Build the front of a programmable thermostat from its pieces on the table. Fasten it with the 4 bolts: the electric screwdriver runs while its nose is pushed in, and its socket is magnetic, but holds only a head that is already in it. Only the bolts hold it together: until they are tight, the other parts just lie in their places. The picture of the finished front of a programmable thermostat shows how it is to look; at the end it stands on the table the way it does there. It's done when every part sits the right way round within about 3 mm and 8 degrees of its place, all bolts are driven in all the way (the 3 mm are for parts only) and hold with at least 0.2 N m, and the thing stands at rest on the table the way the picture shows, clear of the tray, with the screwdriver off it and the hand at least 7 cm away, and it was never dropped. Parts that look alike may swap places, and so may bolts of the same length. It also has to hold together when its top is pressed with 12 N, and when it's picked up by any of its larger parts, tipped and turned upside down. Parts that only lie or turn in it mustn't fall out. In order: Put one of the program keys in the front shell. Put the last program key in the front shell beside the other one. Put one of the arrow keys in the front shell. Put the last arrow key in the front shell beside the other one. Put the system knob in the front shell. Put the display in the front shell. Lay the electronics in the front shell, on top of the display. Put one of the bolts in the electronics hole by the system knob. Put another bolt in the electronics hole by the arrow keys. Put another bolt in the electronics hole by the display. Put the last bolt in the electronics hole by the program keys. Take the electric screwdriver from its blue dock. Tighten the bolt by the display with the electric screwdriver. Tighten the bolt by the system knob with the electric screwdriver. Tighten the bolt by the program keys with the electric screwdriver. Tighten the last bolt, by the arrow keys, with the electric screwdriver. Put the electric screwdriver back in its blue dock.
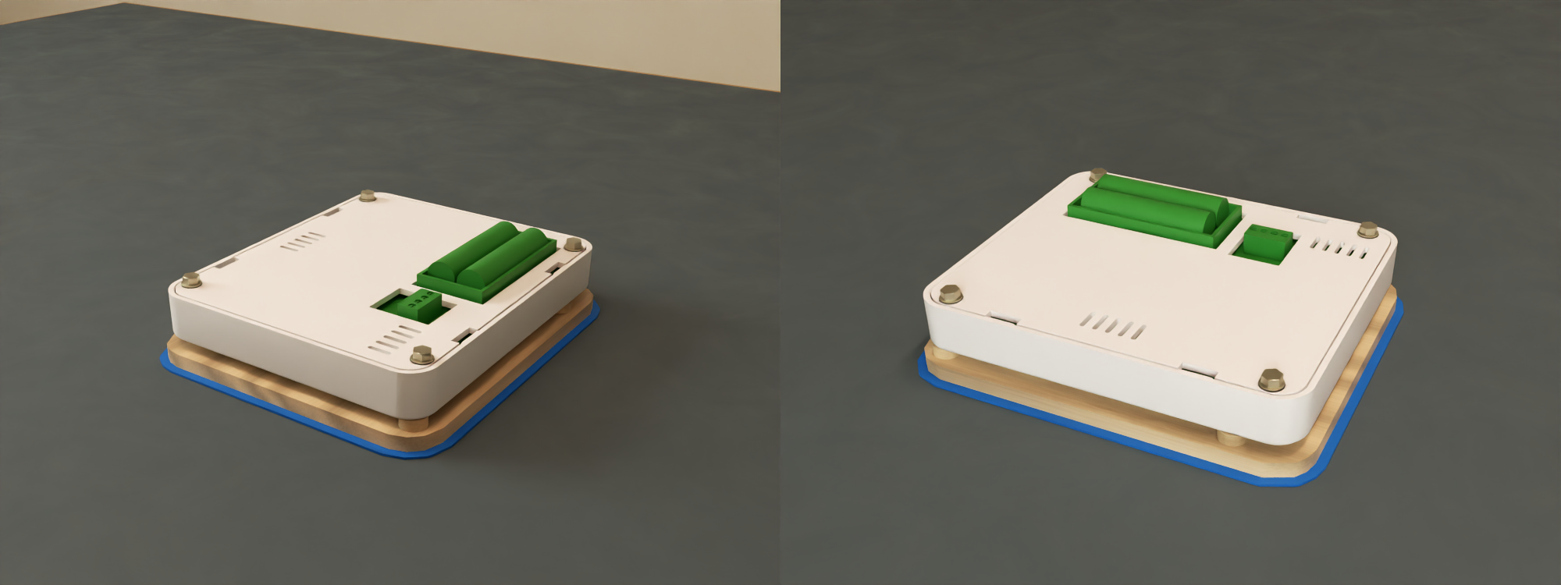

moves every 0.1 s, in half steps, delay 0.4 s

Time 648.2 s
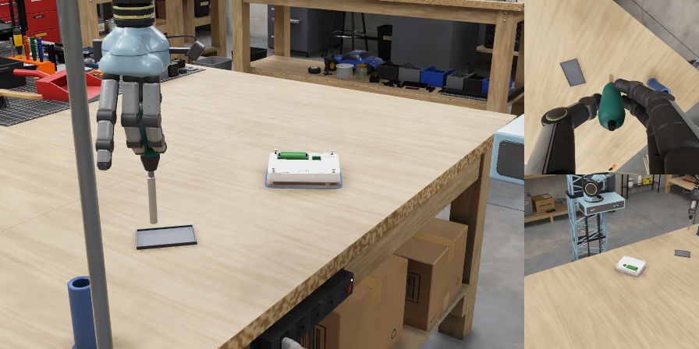C521 R454584512500600501487501401022t500476675i530512677m500521678r470599675e561468516

R539504600501516498500
R541506601501516498500
R541506601501514498500e513488533
R541506601500514500500
R542506599500516500500
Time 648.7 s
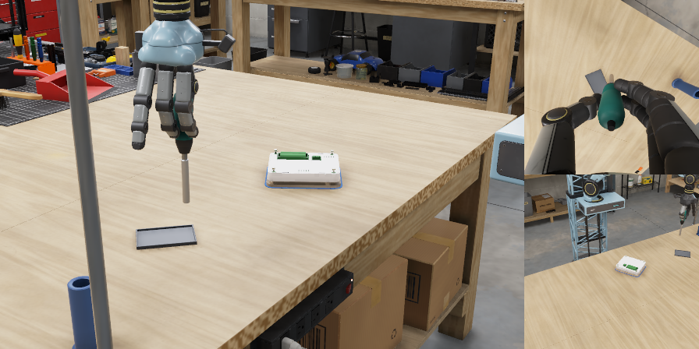C521 R465586538500600500474500403022t500476675i530512677m500521678r470599675e567461526

R544506600500516500500
R543508602501514498500e509492533
R543508602501514498500
R542510599501516498500
R541510601500516500500
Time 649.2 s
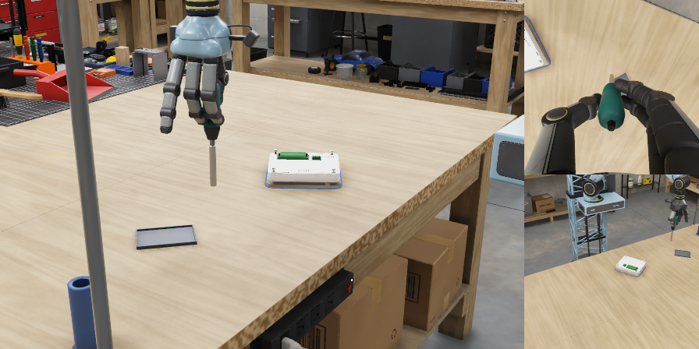C521 R475588563500600500462500408022t500476675i530512677m500521678r470599675e571458535

R541510601500516500500e503502537
R542510599500516500500
R542510599502514501500
R543508602503514499500
R540510598501514498500
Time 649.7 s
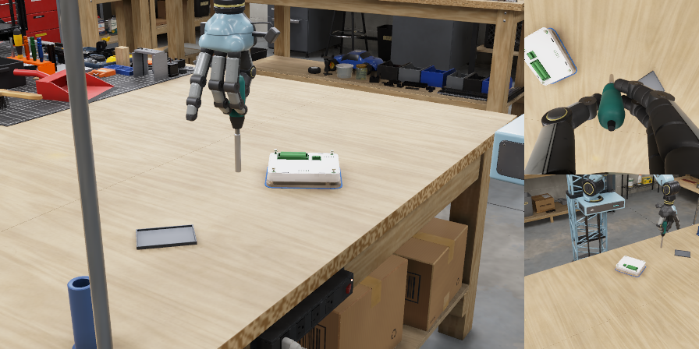C521 R486591588501600500450501414022t500476675i530512677m500521678r470599675e572457545

R533510584500514500500e496512536
R529508569500512500500
R522506548
R514504531
R507502514
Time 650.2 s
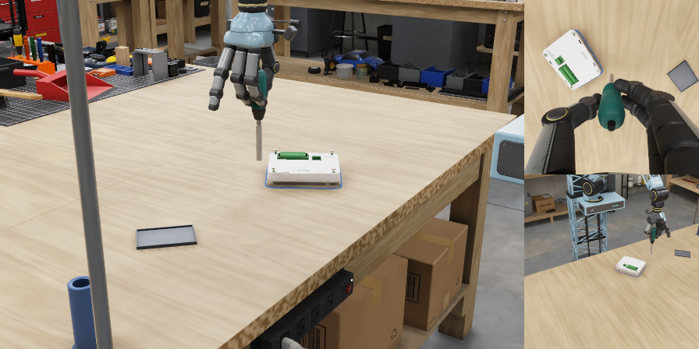C521 R496593611501600501440501420022t500476675i530512677m500521678r470599675e573458556

R503498504502502501500
hold
hold
hold
hold
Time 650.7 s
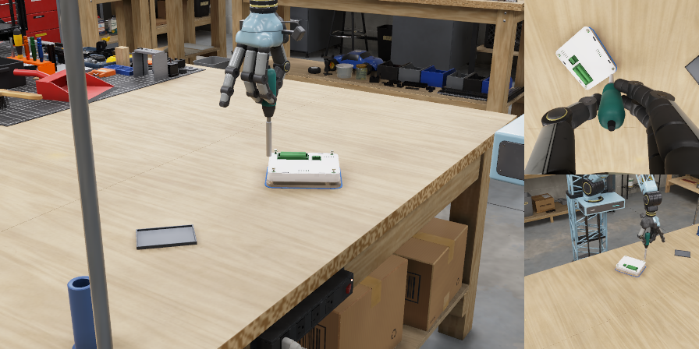C521 R502596625501600500435501424022t500476675i530512677m500521678r470599675e572460562

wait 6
R500498500498500499500
hold
hold
hold
hold
hold
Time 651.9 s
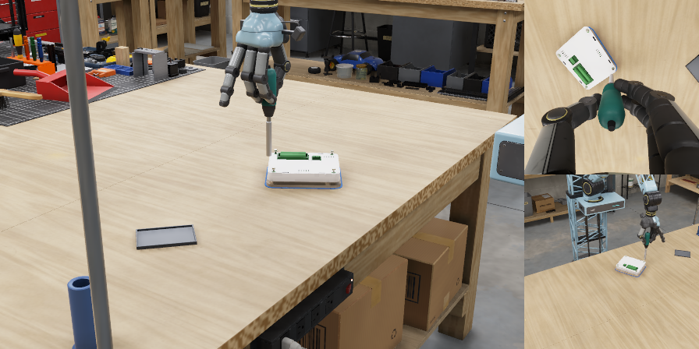C521 R502596625501600501434501425022t500476675i530512677m500521678r470599675e573460561

hold
hold
hold
hold
hold
hold
hold
Ri500479490
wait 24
Rm500474488
hold
hold
hold
R503498499
R504502495
R505504494
R506506492
R506506492
R506504492
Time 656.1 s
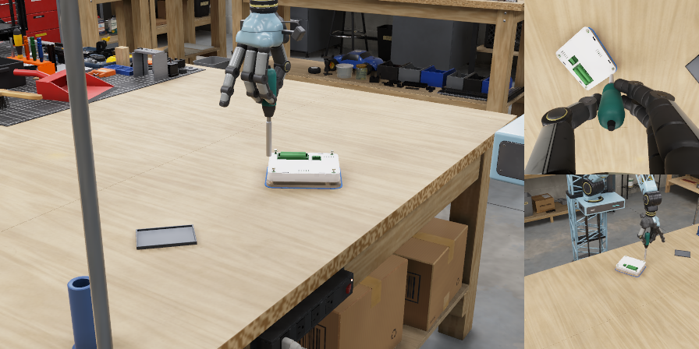C521 R502596625501600500434501425022t500476675i530512677m500521677r470599675e573460562

R506504492
R505506494
R505508494
R503510495
R503508495
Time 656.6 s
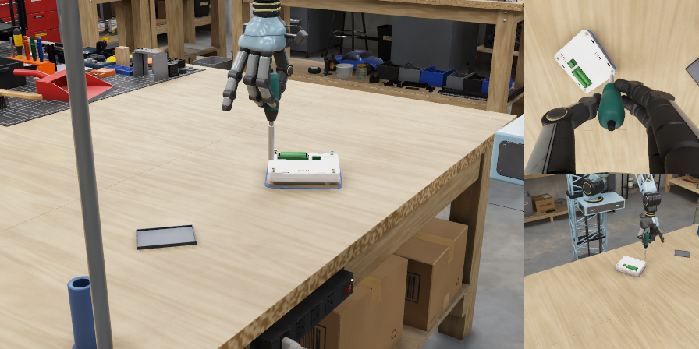C521 R503598623501600500434501425022t500476675i530512677m500521677r470599675e573460561

R501506498
hold
R502500501
hold
hold
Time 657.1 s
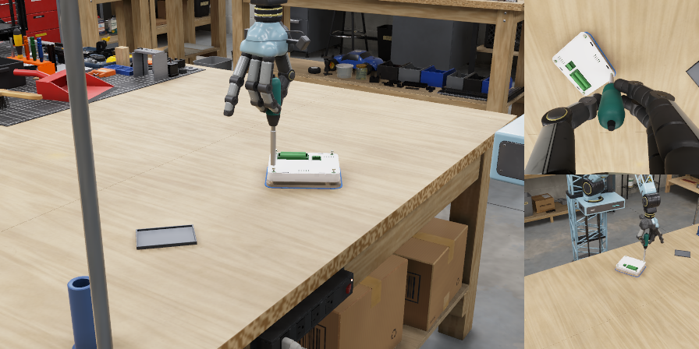C521 R504600621501600500434501425022t500476675i530512677m500521677r470599675e573460561

R500498500
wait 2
R500500500
R500504500
R500508500
R500510500
R500512500
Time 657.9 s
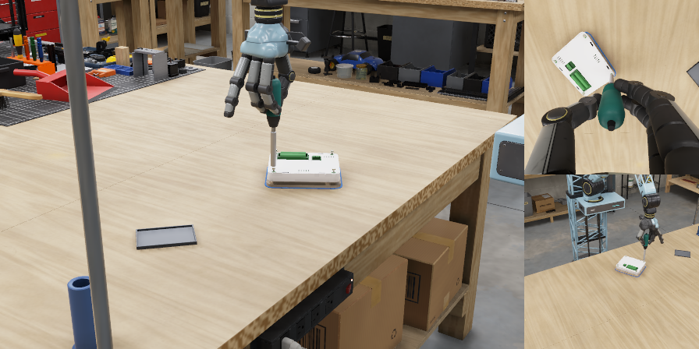C521 R504601622501600500434501425022t500476675i530512677m500521677r470599675e572460561

hold
hold
hold
R503508499
hold
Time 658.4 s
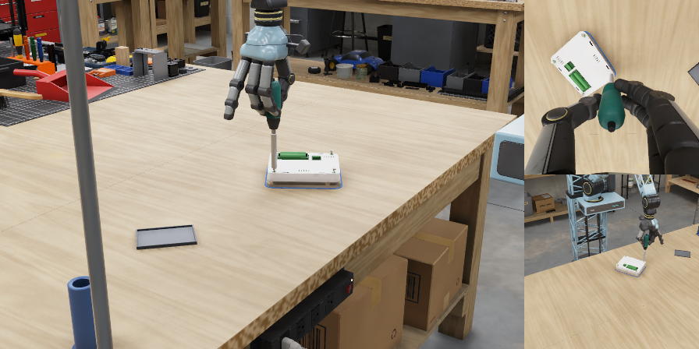C521 R504602622501600500434501425022t500476675i530512677m500521677r470599675e572461561

R501506498
R500508500
hold
hold
R500508500
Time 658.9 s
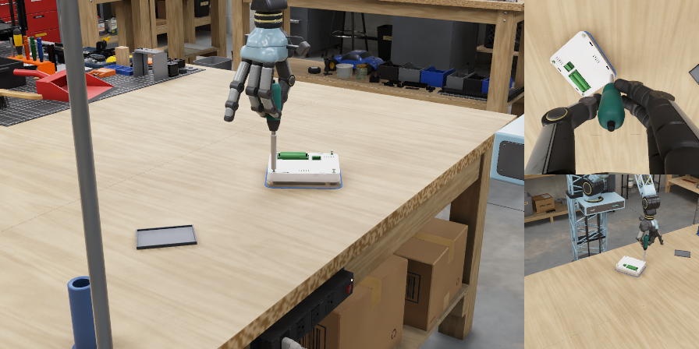C521 R504603622501600500434501425022t500476675i530512677m500521677r470599675e571461562

hold
hold
R501508498
hold
hold
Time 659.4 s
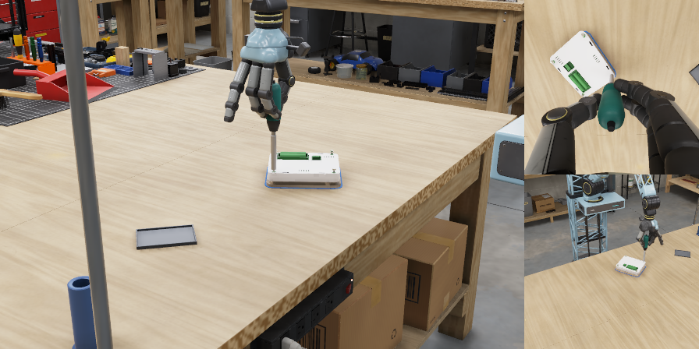C521 R504603622501600500434501425022t500476675i530512677m500521677r470599675e571461562

R500508500
R502510501
hold
hold
hold
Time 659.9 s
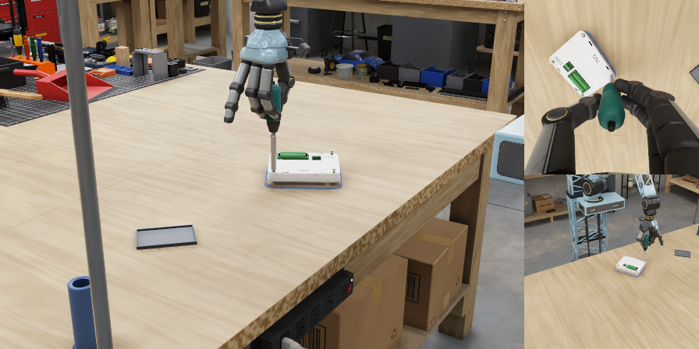C521 R504604622501600500434501425022t500476675i530512677m500521677r470599675e571461562

R501508498
R501510498
hold
hold
R500508500
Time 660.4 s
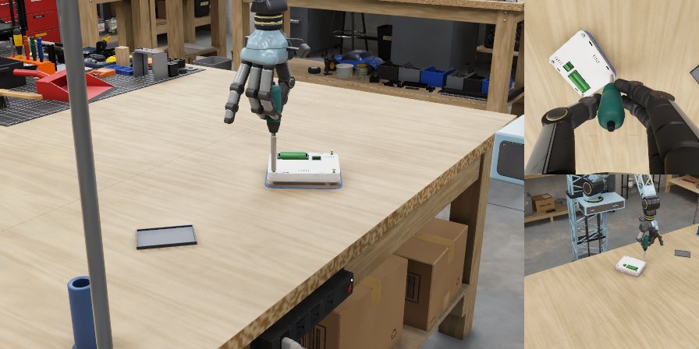C521 R504604622501600500434501425022t500476675i530512677m500521677r470599675e571462562

R500510500
hold
hold
hold
hold
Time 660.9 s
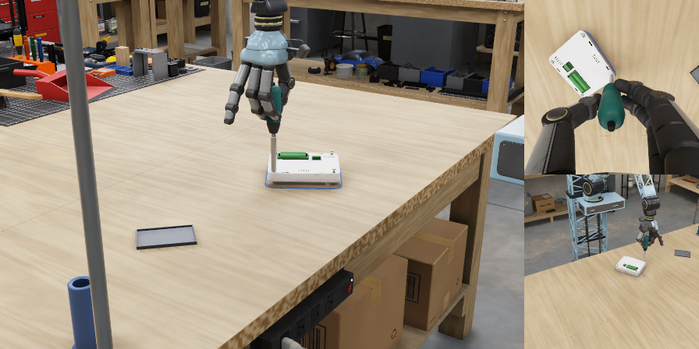C521 R504604622501600500434501425022t500476675i530512677m500521677r470599675e571462562

R500510500
hold
hold
R503510499
hold
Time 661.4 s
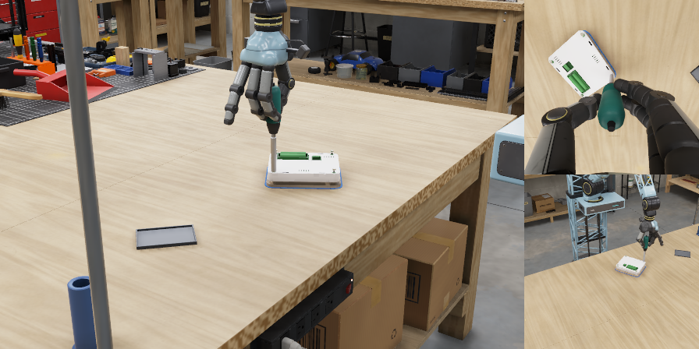C521 R504605622501600500434501425022t500476675i530512677m500521677r470599675e571462562

Ri500480491
hold
hold
R500510500
hold
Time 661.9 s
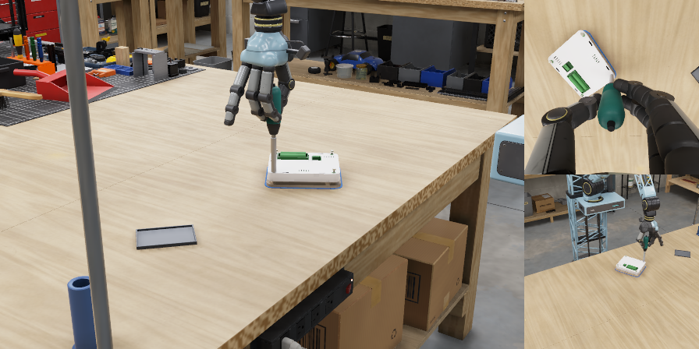C521 R504605622501600500435501424022t500476675i530511677m500521677r470599675e570462562

hold
hold
hold
hold
hold
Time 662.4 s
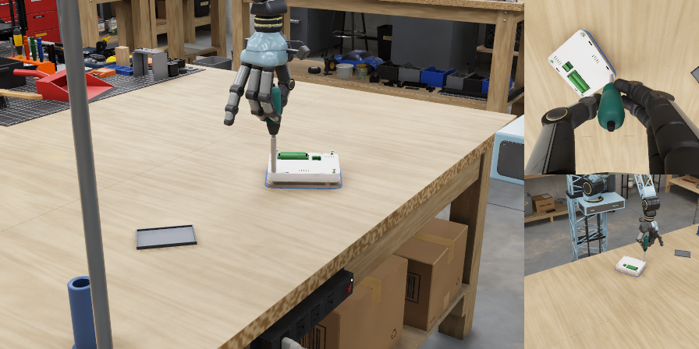C521 R504605622501600500434501425022t500476675i530512677m500521677r470599675e570462562

hold
Re584492650
hold
R499510502499500502500t500528487i500479489m500477491
Ri500479490
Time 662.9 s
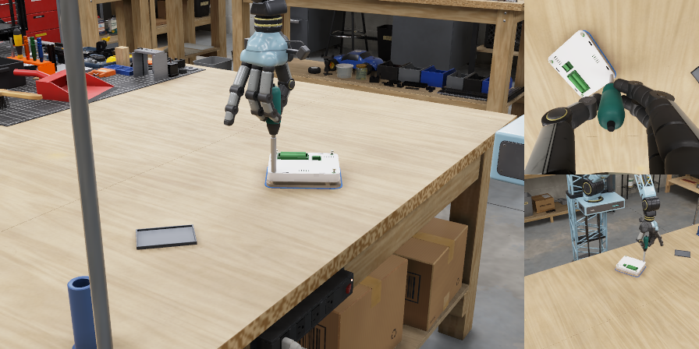C521 R504605622501600500434501425022t500476675i530512677m500521677r470599675e570462562

hold
Rt500527488
R501510498
hold
hold
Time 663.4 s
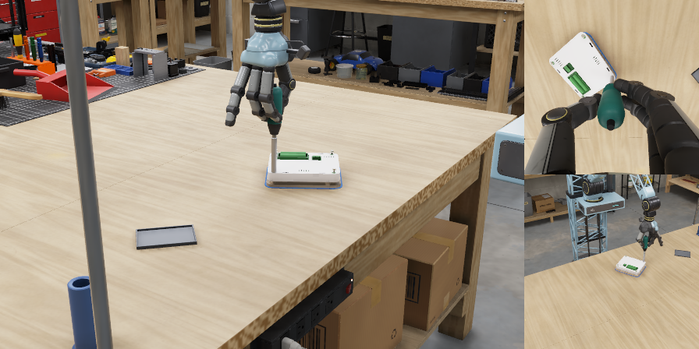C521 R504605621502600500434501425022t500476674i530512677m500521677r470599675e580461578

hold
hold
hold
hold
hold
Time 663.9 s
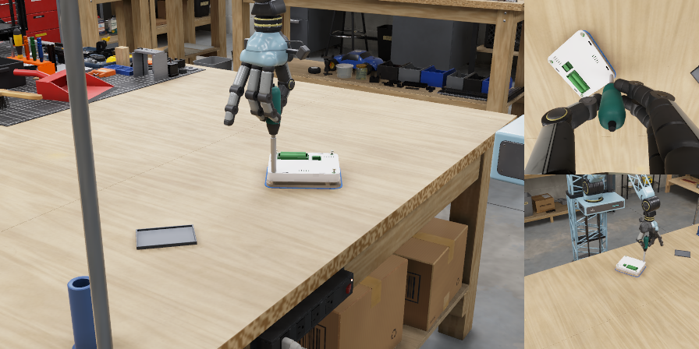C521 R504605622501600500434500425022t500476674i530512677m500522677r470599675e581461581

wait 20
Rm500476490
hold
hold
hold
hold
hold
R501506498
R501504498
R501498498
R502490501
R505478504
R515468511500504500500
R527456524500506500500
R540458537500510500500
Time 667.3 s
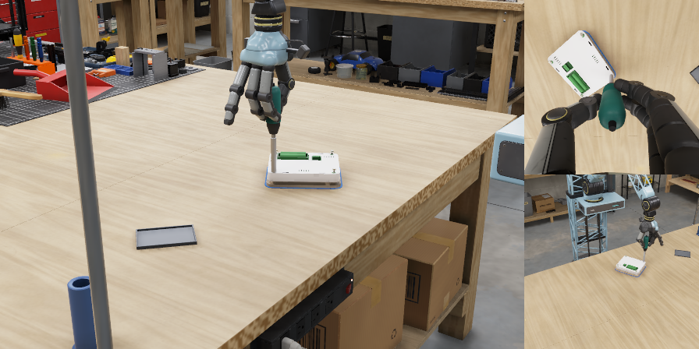C521 R504605622501600500434500425022t500476674i530512677m500522677r470599675e582460581

R556466551500514500500
R569476559500516500500
R575486566500516500500
R576494569498516499500
R579500568498518499500
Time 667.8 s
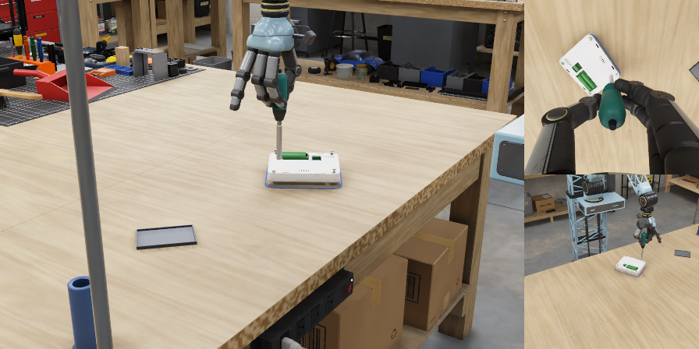C521 R509597626501600500431500427022t500476674i530512677m500522677r470599675e588456580

R576504564500518500500
R564506557500514500500
R549508545501510498500
R534508531501508498500
R523506517
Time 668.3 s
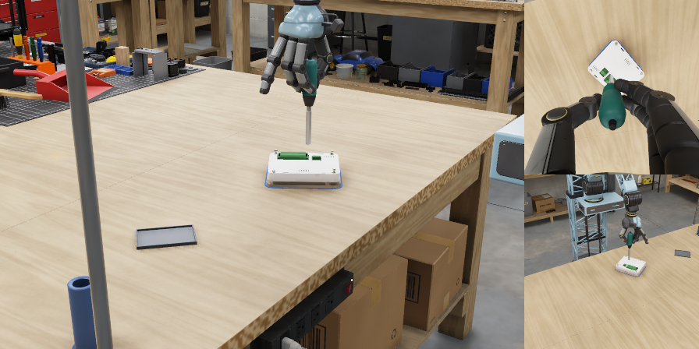C521 R528594642501600499422500438022t500476674i530512677m500522677r470599675e597453584

R510502507500502500500
Ri500478489
hold
hold
hold
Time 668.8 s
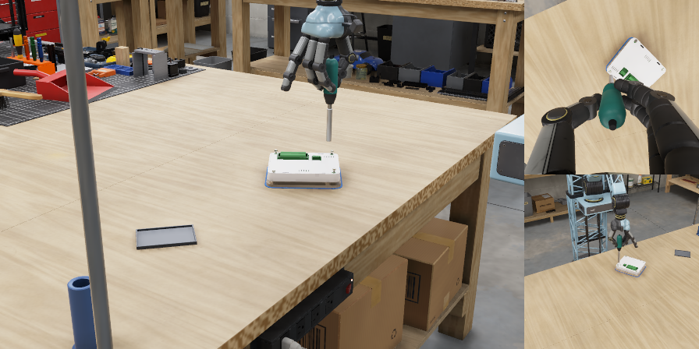C521 R539596652501600499416500445022t500476674i530512677m500522677r470599675e601453588

hold
hold
hold
hold
hold
Rm500475490
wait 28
R503504499497500501500e494500499
R506510496
R507516494497500501500t500526489
R505518494
R504516497498500499500
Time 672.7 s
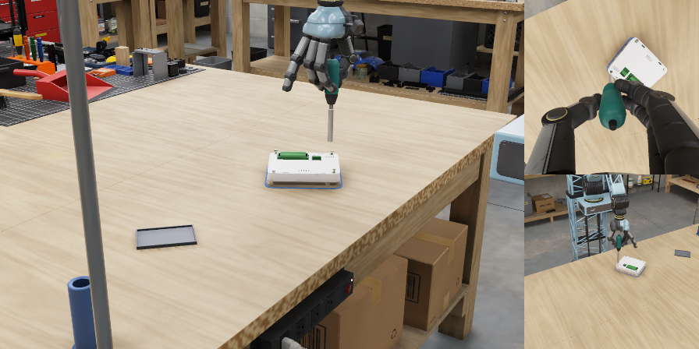C521 R540596652501600499416500446022t500476674i530512677m500522677r470599675e601453589

R503512499
hold
hold
hold
hold
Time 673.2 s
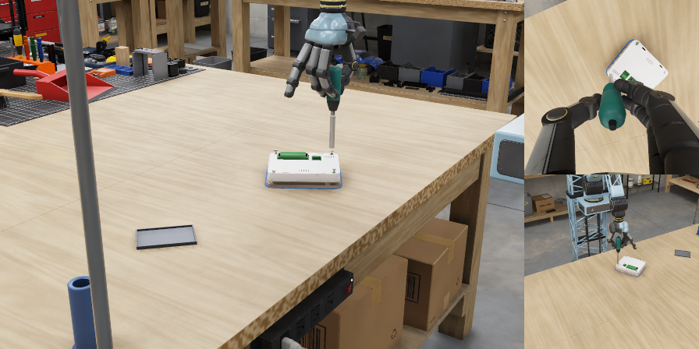C521 R541600651500600497416499446022t500476674i530512677m500522677r470599675e600454590

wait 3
R500502500
R500506500
R500510500
R500510500
R501510498
hold
